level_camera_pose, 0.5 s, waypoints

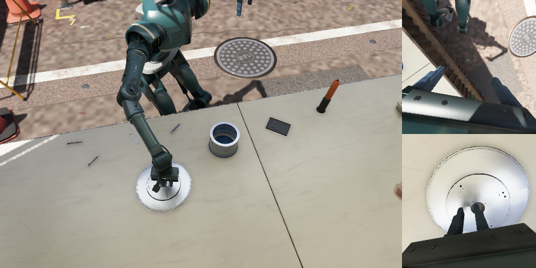R -147 1119 499, 0 100 0, -100 0 6, 24. L 221 777 1307, 0 100 0, 54 0 84, 110. Base. Camera 1914, 0 83 56, 100 0 0
R463780375500600500400500506024 L555694577500600500554500584110 B500500500

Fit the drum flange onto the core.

R463781375500600500400500507000
